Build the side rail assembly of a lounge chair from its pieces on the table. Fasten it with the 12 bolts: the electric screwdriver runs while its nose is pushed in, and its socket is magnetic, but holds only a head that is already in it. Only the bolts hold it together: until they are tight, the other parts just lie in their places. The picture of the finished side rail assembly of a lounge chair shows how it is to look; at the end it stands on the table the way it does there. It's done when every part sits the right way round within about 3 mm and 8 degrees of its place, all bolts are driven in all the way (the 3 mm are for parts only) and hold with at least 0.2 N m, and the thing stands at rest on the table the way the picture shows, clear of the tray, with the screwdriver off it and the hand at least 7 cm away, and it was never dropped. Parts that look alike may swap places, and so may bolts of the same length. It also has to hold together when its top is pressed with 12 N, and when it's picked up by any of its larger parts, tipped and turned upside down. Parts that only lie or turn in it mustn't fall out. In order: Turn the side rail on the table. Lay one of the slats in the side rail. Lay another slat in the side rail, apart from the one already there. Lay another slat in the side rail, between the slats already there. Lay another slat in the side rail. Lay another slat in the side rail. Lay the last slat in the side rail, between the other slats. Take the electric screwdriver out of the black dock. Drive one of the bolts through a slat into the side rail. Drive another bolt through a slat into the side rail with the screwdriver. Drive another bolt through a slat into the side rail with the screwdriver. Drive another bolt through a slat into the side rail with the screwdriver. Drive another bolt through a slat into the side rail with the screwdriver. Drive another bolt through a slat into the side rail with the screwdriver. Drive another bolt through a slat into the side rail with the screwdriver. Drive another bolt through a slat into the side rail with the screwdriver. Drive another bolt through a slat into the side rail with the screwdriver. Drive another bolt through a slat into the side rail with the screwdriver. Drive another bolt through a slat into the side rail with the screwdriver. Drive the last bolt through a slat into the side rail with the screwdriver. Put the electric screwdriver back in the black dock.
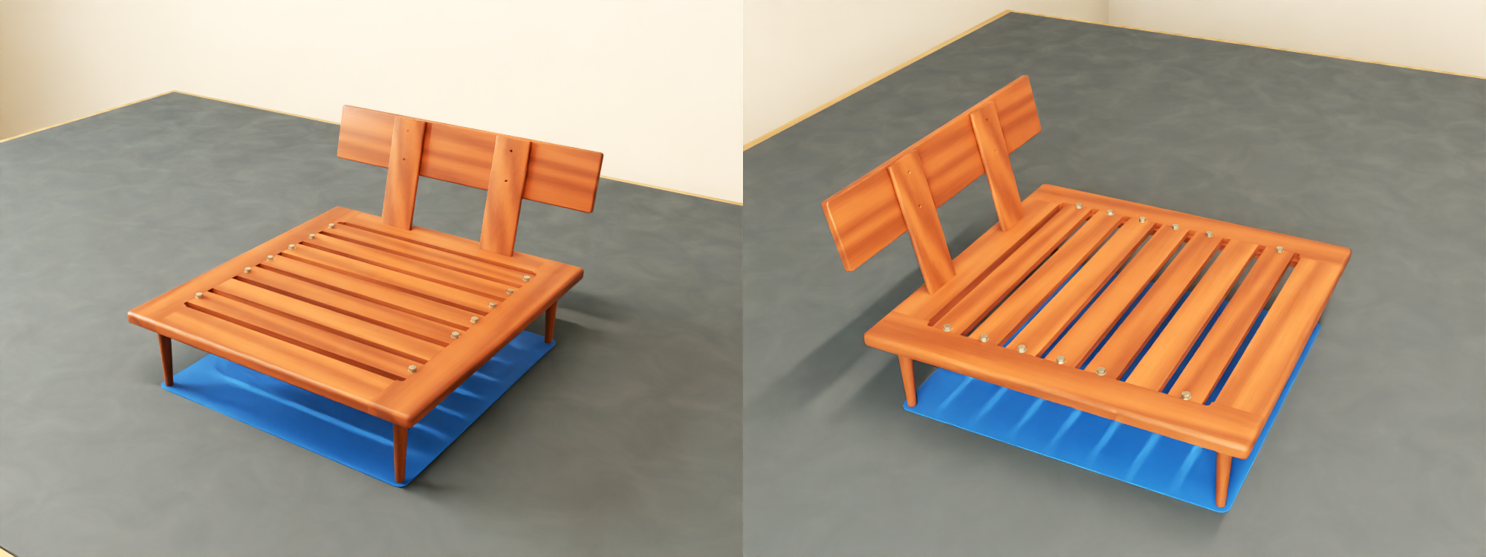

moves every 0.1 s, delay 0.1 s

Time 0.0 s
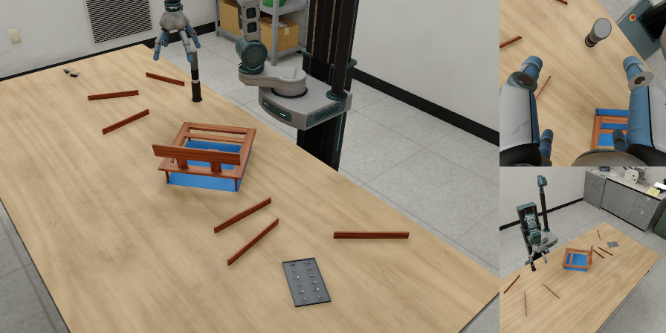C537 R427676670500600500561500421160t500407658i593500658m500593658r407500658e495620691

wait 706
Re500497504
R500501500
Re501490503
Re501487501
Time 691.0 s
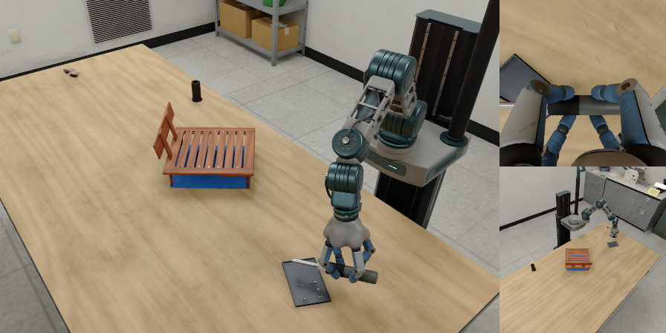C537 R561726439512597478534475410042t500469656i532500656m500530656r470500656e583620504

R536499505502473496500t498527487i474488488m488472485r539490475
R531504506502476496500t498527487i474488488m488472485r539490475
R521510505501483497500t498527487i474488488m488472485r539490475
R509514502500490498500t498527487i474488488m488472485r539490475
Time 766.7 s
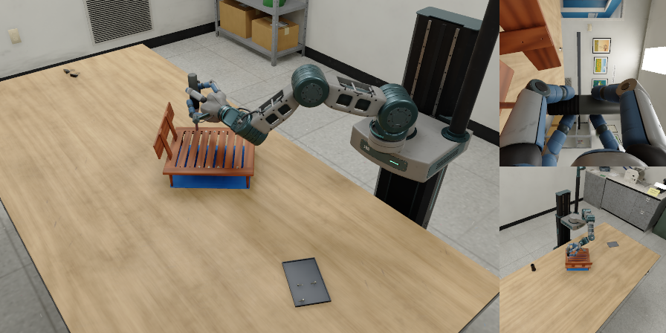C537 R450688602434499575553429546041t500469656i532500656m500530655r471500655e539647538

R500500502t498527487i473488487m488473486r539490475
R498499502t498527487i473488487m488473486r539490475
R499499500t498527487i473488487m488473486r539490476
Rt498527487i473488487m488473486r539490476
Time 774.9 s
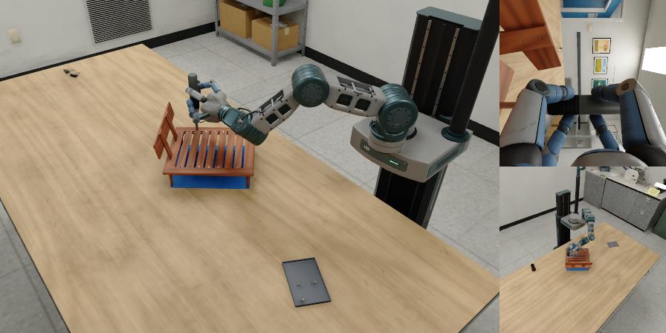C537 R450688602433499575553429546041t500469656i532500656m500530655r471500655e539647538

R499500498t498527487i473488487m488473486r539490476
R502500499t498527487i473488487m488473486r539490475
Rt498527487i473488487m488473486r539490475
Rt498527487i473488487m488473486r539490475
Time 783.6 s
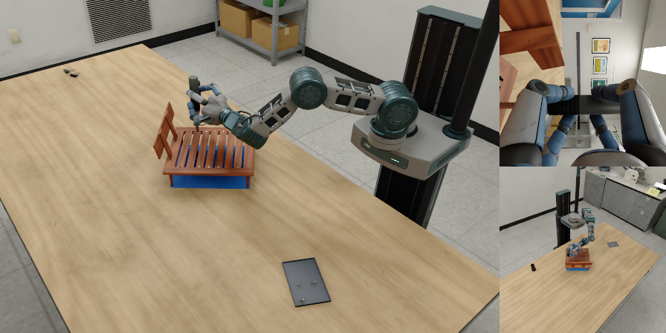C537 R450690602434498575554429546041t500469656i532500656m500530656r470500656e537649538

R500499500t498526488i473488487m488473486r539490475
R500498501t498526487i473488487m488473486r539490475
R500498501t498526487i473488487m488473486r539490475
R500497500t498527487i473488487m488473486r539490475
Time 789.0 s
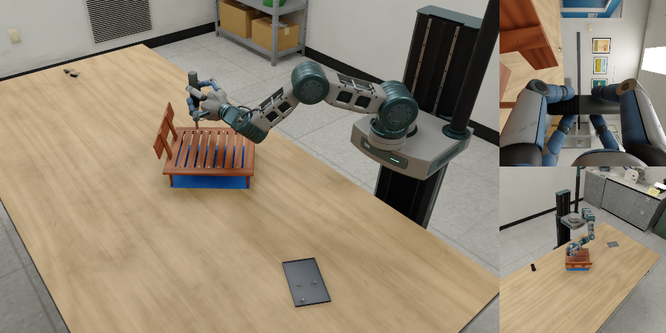C537 R450686602434499575553429547041t500469656i532500656m500530655r471500656e538645538

Rt499526487i474488487m488473486r539490475
Rt499526487i474488487m488473486r539490475
Rt499526487i474488487m488473486r539490475
Rt499526487i474488487m488473486r539490475
Rt499526487i474488487m488473486r539490475
Rt499526487i474488487m488473486r539490475
Rt499526487i474488487m488473486r539490475
Rt499526487i474488487m488473486r539490475
Rt499526487i474488487m488473486r539490475
Rt499526487i474488487m488473486r539490475
Rt499526487i474488487m488473486r539490475
Rt499526487i474488487m488473486r539490475
Rt499526487i474488487m488473486r539490475
Rt499526487i474488487m488473486r539490474
Rt499526487i474488487m488473486r539490474
Rt499526487i474488487m488473486r539490475
Rt499527487i474488487m488473486r539490475
Rt499527487i474488487m488473486r539490475
Rt499526487i474488487m488473486r539490475
Rt499526487i474488487m488473486r539490475
Rt499526487i474488487m488473486r539490475
Rt499527487i474488487m488473486r539490475
Rt499527487i474488487m488473486r539490475
Rt499526487i474488487m488473486r539490475
Rt499526487i474488487m488473486r539490475
Rt499526487i474488487m488473486r539490475
Rt499527487i474488487m488473486r539490474
Rt499527487i474488487m488473486r539490474
Rt499526487i474488487m488473486r539490475
Rt499526487i474488487m488473486r539490475
Rt499526487i474488487m488473486r539490475
Rt499527487i474488487m488473486r539490474
Rt499527487i474488487m488473486r539490474
R500498500t499527487i474488487m488473486r539490475
R499492497500500498500t499526487i474488487m488473486r539490475
R498486492501499496500t499526487i474488487m488473486r539490475
R496482478502497490500t499527487i474488487m488473486r539490474
R494484464502495483500t499527487i474488487m488473486r539490474
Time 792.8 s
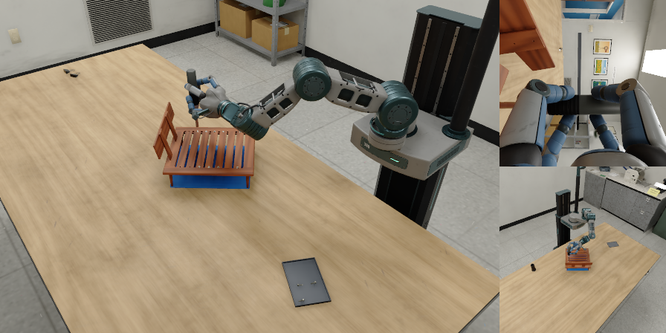C537 R449682598432503574547425546041t500469656i532500656m500530655r471500656e541639537

R492487453503493478500t499527487i474488487m488473486r539490474
R492493449504491476500t499527487i474488487m488473486r539490475
R494501447505489475500t499527487i474488487m488473486r539490475
R497507446505488475500t499527487i474488487m488473486r539490475
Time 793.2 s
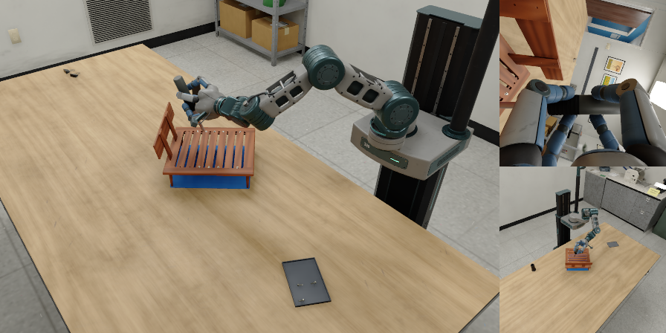C537 R445680577428523566514412545041t500469656i532500656m500530655r471500656e547628530

R501512446506487477500t499527487i474488487m488473486r539490474
R504517448506486478500t499527487i474488487m488473486r539490474
R507520450506485479500t499527487i474488487m488473486r539490475
R509520451506485479500t499527487i474488487m488473486r539490475
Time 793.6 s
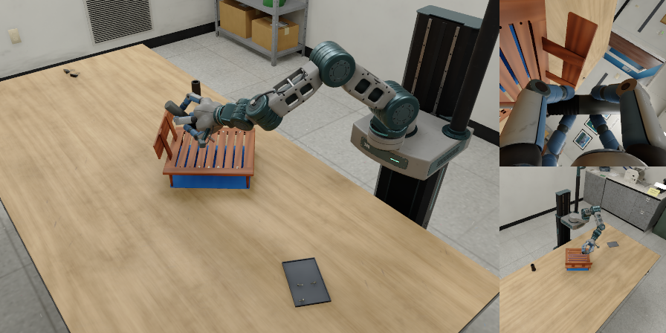C537 R447688555427542554476410536041t500469656i532500656m500530655r471500656e551624524

R513520450507484480500t499527487i474488487m488473486r539490475
R516519449507484480500t499527487i474488487m488473486r539490474
R517519450507483481500t498527487i474488487m488473486r539490474
R517518452507482482500t499527487i474488487m488473486r539490475
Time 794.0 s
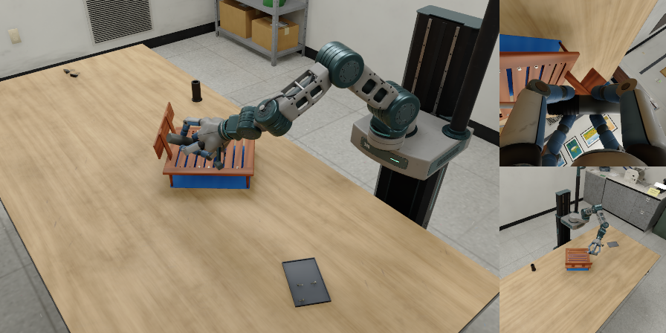C537 R452696536429556544447418520041t500469656i532500656m500530655r471500656e554623520

R518520455507481482500t499527487i474488487m488473486r539490475
R520520456507481482500t498527487i474488487m488473486r539490475
R524519457508480483500t498527487i474488487m488473486r539490474
R528518456508479484500t498527487i474488487m488473486r539490474
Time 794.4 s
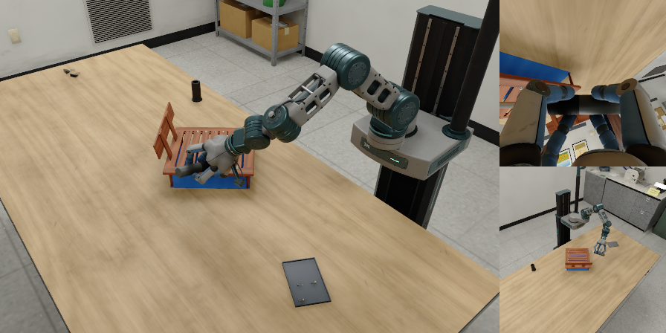C537 R460705516436570532425434494041t500469656i532500656m500530655r471500656e557622515

R530517457508479484500t498527487i474488487m488473486r539490474
R530517458507478484500t498527487i474488487m488473486r539490475
R531517461507477484500t498527487i473488487m488473486r539490475
R534516463508477484500t498527487i473488487m488473486r539490474
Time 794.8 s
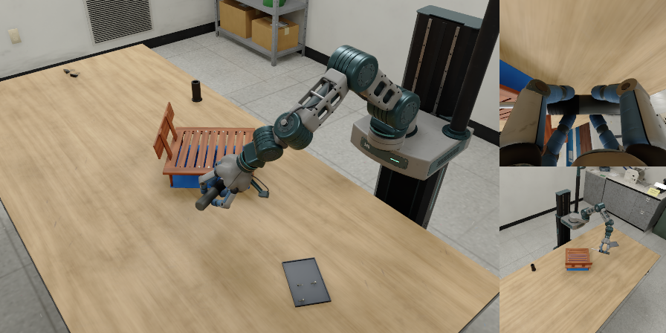C537 R472713498445581521419454463041t500469656i532500656m500530655r471500656e560621511

R537514465508476484500t498527487i474488487m488473486r539490474
R538512465508475485500t498527487i474488487m488473486r539490474
R537510467507475486500t498527487i474488487m488473486r539490475
R537509468507474486500t498527487i473488487m488473486r539490475
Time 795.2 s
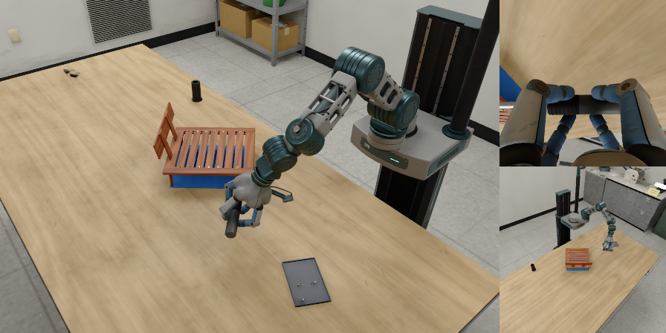C537 R488719483457590513431477431041t500469656i532500656m500530655r471500656e564620507

R540509470507473486500t498527487i473488487m488473486r539490474
R543509471507473486500t498527487i474488487m488473486r539490474e511502490
R545508474507473486500t498527487i474488487m488473486r539490474
R545507478506473487500t498527487i474488487m488473486r539490475
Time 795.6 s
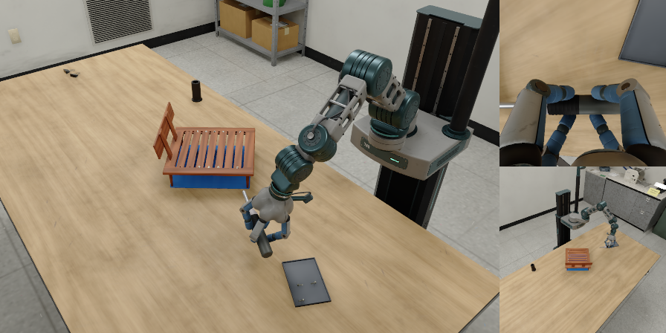C537 R508724469474596509465499406041t500469656i532500656m500530655r471500656e569621503

R544507483506473487500t498527487i473488487m488473486r539490475
R545506485506473487500t498527487i473488487m488473486r539490474
R546504485506473488500t498527487i474488487m488473486r539490474
R546502487505473488500t498527487i474488487m488473486r539490474
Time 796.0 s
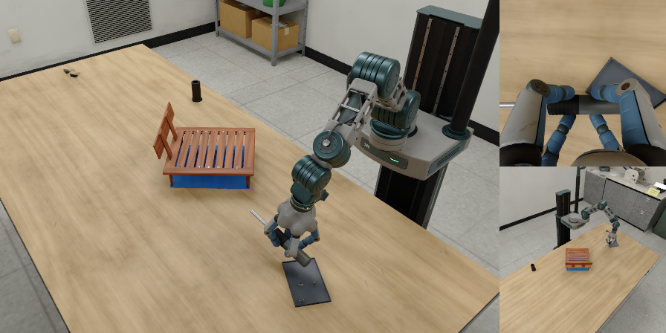C537 R527727461488599510505510401041t500469656i532500656m500530655r471500656e573620500

R546500490505472488500t498527487i474488487m488473486r539490475
R544499492505472488500t498527487i473488487m488473486r539490475
R542499494505472488500t498527487i474488487m488473486r539490474
R540499497504473488500t498527487i474488487m488473486r539490474
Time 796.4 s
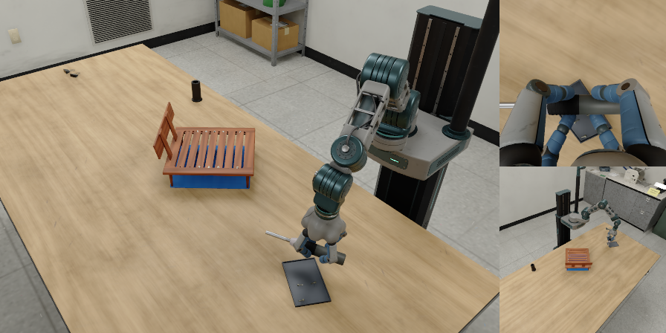C537 R547727458501599515547513412041t500469656i532500656m500530655r471500656e578620497

R538498500504473487500t498527487i474488487m488473486r539490474
R538497501504472487500t498527487i474488487m488473486r539490474
R538497501504472488500t498527487i474488487m488473486r539490474
R537497502504474489500t498527487i474488487m488473486r539490474
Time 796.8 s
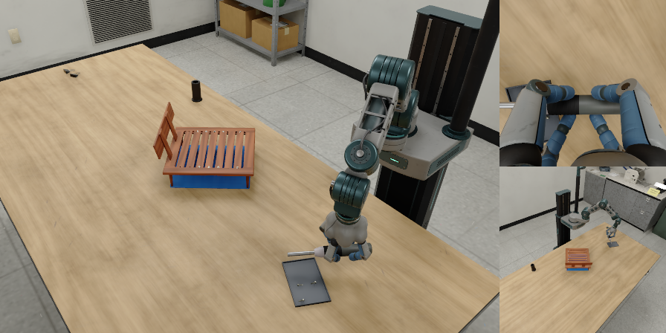C537 R563727458511597523579505439041t500469656i532500656m500530655r471500656e581620495

R534498503503477489500t498527487i474488487m488473486r539490474
R528501504503480490500t498527487i474488487m488473486r539490474
R517507503502486494500t498527487i474488487m488473486r539490474
R507513500501493497500t498527487i474488487m488473486r539490474
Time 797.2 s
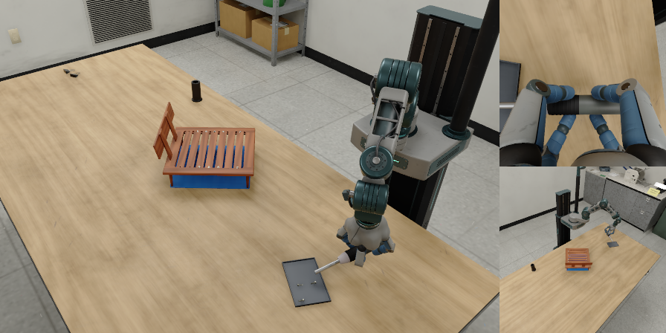C537 R575728459515594530593496465041t500469656i532500656m500530655r471500656e584621493

R501514500t498527487i474488487m488473486r539490474
R498511499t498527487i474488487m488473486r539490474
R498507500t498527487i474488487m488473486r539490474
R499504500t498527487i473488487m488473486r539490475
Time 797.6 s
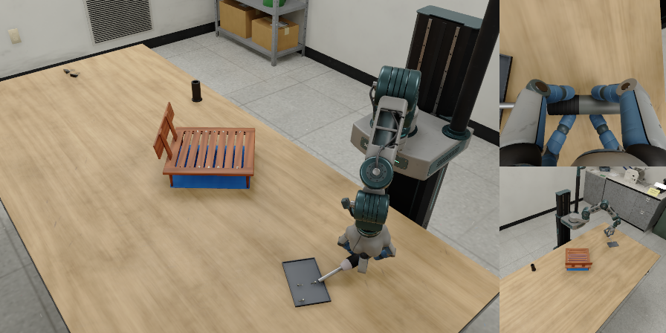C537 R575733459516594531594495466041t500469656i532500656m500530655r471500655e583624490

R500502501t498527487i473488487m488473486r539490475
R499500501t498527487i473488487m488473486r539490475
Rt499527487i473488487m488473486r539490475
Rt499527487i473488487m488473486r539490475
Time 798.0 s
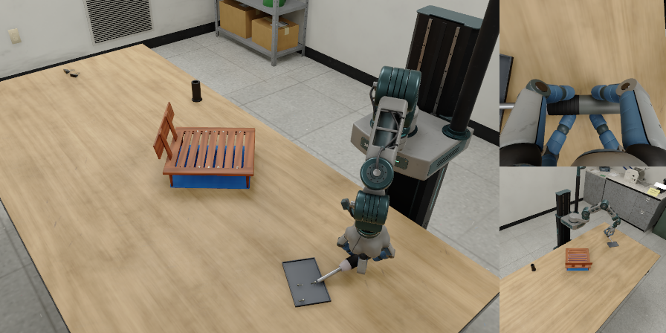C537 R575733459515594531594496466041t500469656i532500656m500530655r471500655e583624490

Rt499527487i473488487m488473486r539490475
Rt499527487i473488487m488473486r539490475
Rt499527487i473488487m488473486r539490475
Rt499527487i473488487m488473486r539490475
Rt499527487i473488487m488473486r539490475
Rt499527487i473488487m488473486r539490475
Rt499527487i473488487m488473486r539490475
Rt499527487i473488487m488473486r539490475
Rt499527487i473488487m488473486r539490475
Rt499527487i473488487m488473486r539490475
Rt499527487i473488487m488473486r539490475
Rt499527487i473488487m488473486r539490475
Rt499527487i473488487m488473486r539490475
Rt499527487i473488487m488473486r539490475
Rt499527487i473488487m488473486r539490475
Rt499527487i473488487m488473486r539490475
Rt499527487i473488487m488473486r539490475
Rt499527487i473488487m488473486r539490475
Rt499527487i473488487m488473486r539490475
Rt499527487i473488487m488473486r539490475
Rt499527487i473488487m488473486r539490475
Rt499527487i473488487m488473486r539490475
Rt499527487i473488487m488473486r539490475
Rt499527487i473488487m488473486r539490475
R500499500t499527487i473488486m488473486r539490475
R499498500t499527487i473488486m488473486r539490475
R498498500t499527487i473488487m488473486r539490475
R497499499t499527487i473488487m488473486r539490475
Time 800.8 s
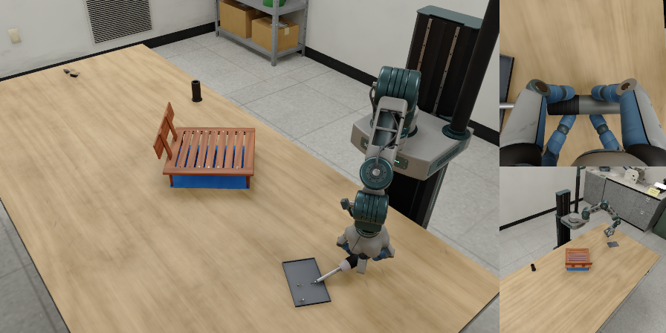C537 R574733459515594531594496466041t500469656i532500656m500530655r471500655e583624491

Rt499527487i473488487m488473486r539490475
R498499499t499527487i473488487m488473486r539490475
R498499499t499527487i473488486m488473486r539490475
R497499499t499527487i473488486m488473486r539490475
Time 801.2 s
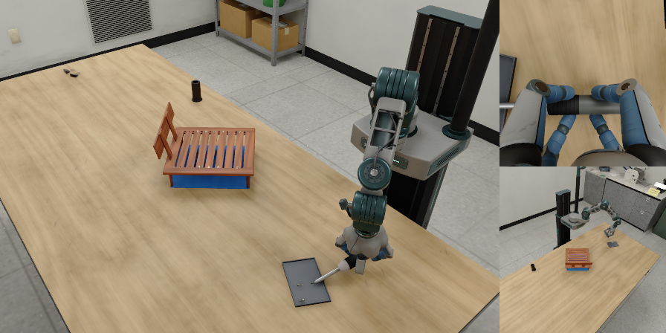C537 R573733459516594531594495466041t500469656i532500656m500530655r471500655e582625490

R496499499t499527487i473488486m488473486r539490475
R495499499t499527487i473488487m488473486r539490475
R494499498t499527487i473488487m488473486r539490475
R494499498t499527487i473488486m488473486r539490475
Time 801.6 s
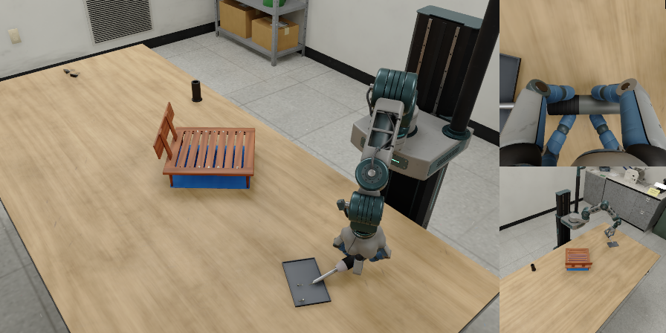C537 R571733458516594531594495466041t500469656i532500656m500530655r471500655e581626490

R494499497t499527487i473488486m488473486r539490475
R493500497t499527487i473488486m488473486r539490475
R493500497t499527487i473488486m488473486r539490475
R493500498t499527487i473488486m488473486r539490475
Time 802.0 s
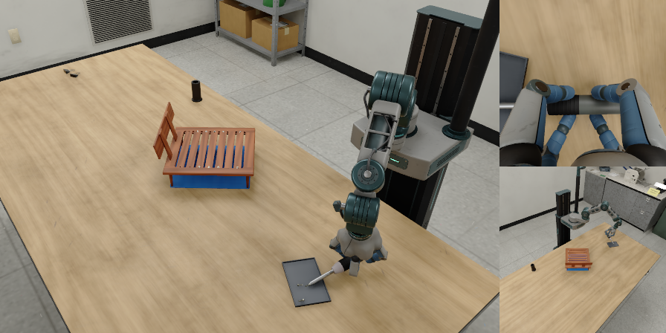C537 R569733457516594531594495466041t500469656i532500656m500530655r471500655e580627490

R494500498t499527487i473488486m488473486r539490475
R494500498t499527487i473488486m488473486r539490475
R494500498t499527487i473488486m488473486r539490475
R493499498t499527487i473488486m488473486r539490475
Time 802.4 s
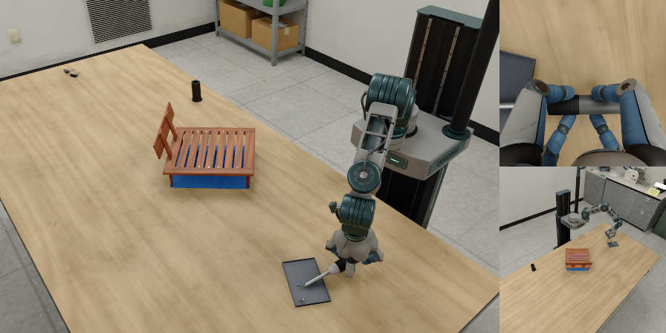C537 R566733456516594531594495466041t500469656i532500656m500530655r471500655e578629489

R493499497t499527487i473488486m488473486r539490475
R494499497t499527487i473488486m488473486r539490475
R495499498t499527487i473488486m488473486r539490475
R495500499t499527487i473488486m488473486r539490475
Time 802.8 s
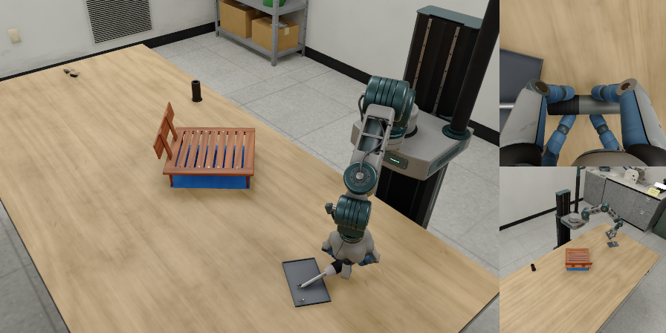C537 R563733455516594531594495466041t500469656i532500656m500530655r471500655e577630489

R496500499t499527487i473488486m488473486r539490475
R497499499t499527487i473488486m488473486r539490475
R498499499t499527487i473488486m488473486r539490475
R499499498t499527487i473488486m488473486r539490475
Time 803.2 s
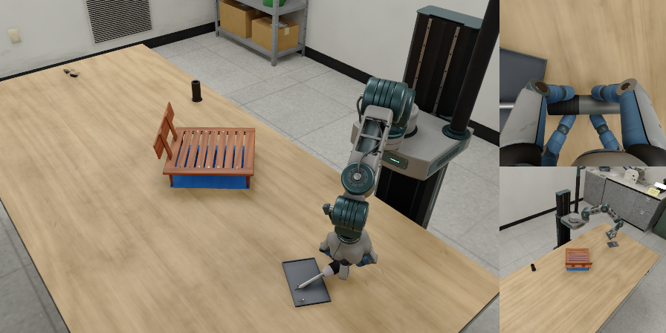C537 R562733454516594531594495466041t500469656i532500656m500530655r471500655e576631489

R501499496500503499500t499527487i473488486m488473486r539490475
R504499494500506499500t499527487i473488486m488473486r539490475
R505499493500507500500t499527487i473488486m488473486r539490475
R505499494500506500500t499527487i473488486m488473486r539490475
